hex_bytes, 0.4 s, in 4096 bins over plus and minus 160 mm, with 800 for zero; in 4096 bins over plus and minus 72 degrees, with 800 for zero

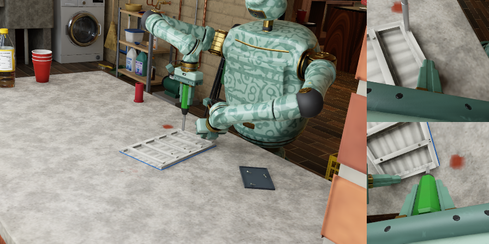R 56 514 1681, 0 100 1, -71 0 71, 31. L 133 624 1614, -20 65 74, 97 1 26, 0. Base. Camera 1415, 3 34 94, 100 -9 0

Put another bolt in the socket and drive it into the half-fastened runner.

7F57FC6B3800800800CFC800800800800800800FFF800800800
